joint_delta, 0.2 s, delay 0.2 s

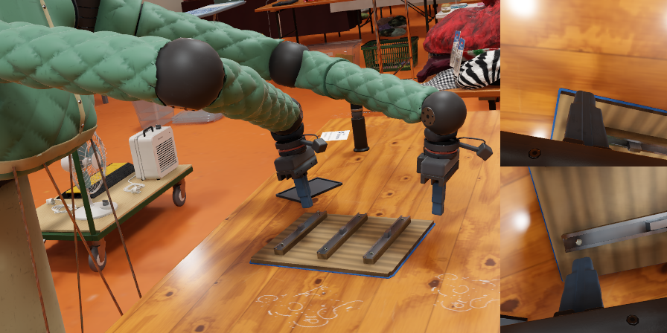R joints 81 2 -113 97 -111 71 110, 612 228 51, 14 -3 -99, -14 -99 1, 0. L joints 63 27 -74 67 70 -90 29, 913 191 49, -14 3 -99, -14 -99 -1, 0. Torso joints 762. Camera 1191 -1273 635, -41 87 -29, 91 38 -15

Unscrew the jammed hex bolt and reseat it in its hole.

L499499500499499502499500
